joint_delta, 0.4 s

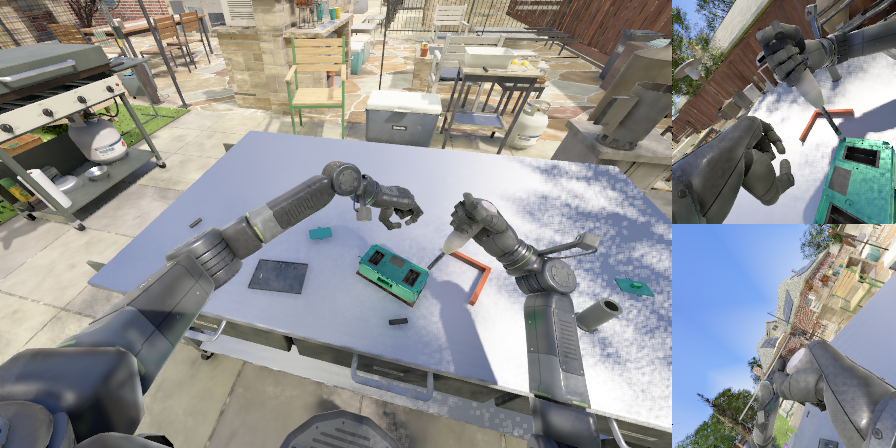R joints 25 13 0 88 118 -61 18, 509 -118 274, -25 89 38, 97 21 13, 0, tips 37 65 102, 20 35 72, 5 33 72, -9 28 69, -21 28 68. L joints 64 19 -57 76 82 -53 -27, 575 -39 139, 9 -29 -95, -38 87 -30, 1, tips 18 -35 106, 19 -59 108, 7 -43 74, -10 -40 66, -22 -39 60. Torso joints 266. Base. Head 14 42. Camera 106 19 598, 68 17 -71, 23 -97 -2

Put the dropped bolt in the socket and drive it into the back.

R554539486537479525597500t498510494i502509480m500510484r498512482l498513478 L516565471651257446914500t500500500i500500500m500500499r500500500l500500500 B500500500
